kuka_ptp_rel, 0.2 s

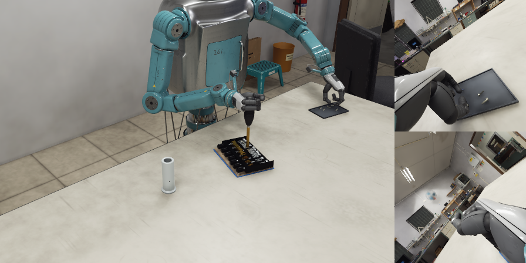R joints 2 15 -24 123 -63 -38 156, 522 -168 208, 86 50 9, 50 -87 5, 0, tips 36 63 103, 20 34 72, 5 33 71. L joints 13 68 -27 112 40 -42 48, 469 355 19, 4 -17 -98, -100 -5 -3, 3, tips 18 -34 107, 18 -60 108, 6 -44 74. Torso joints 261. Base. Camera 1350 -1232 823, -65 58 -48, 67 75 0

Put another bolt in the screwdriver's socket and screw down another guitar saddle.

R: PTP_REL {A1 0.06, A2 0.11, A3 -0.11, A4 0.74, A5 0.79, A6 -0.45, A7 -0.97}
L: PTP_REL {A1 -0.12, A2 0.09, A3 0.06, A4 0.07, A5 -0.04, A6 0.08, A7 0.09}
L: GRIP(3.0)
